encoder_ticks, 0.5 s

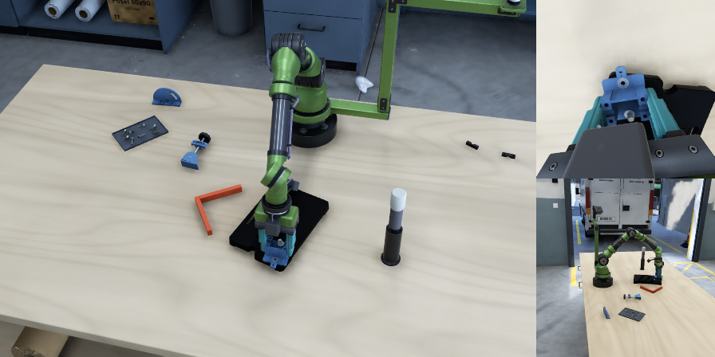R joints 0 41 6 87 -20 55 -5, 507 33 53, 10 0 -99, -3 -100 0, 55. Camera 1487 334 1287, -68 -22 -70, -26 97 -5
2050,2509,2113,3034,1819,2675,1987,55

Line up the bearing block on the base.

2029,2505,2082,3036,1831,2678,2077,45
